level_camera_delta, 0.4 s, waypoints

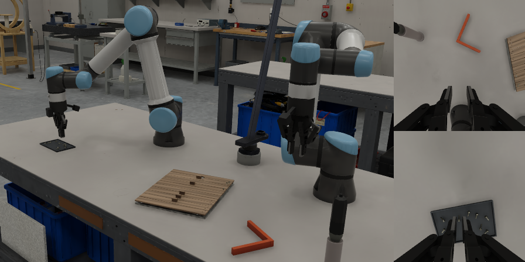R -602 637 2018, 4 100 3, 58 0 -81, 10. L 304 427 1272, 0 100 -2, -75 1 66, 28. Camera 698, 1 29 96, 100 -3 0

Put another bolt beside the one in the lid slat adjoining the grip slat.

R498503501500501501500 L500500500
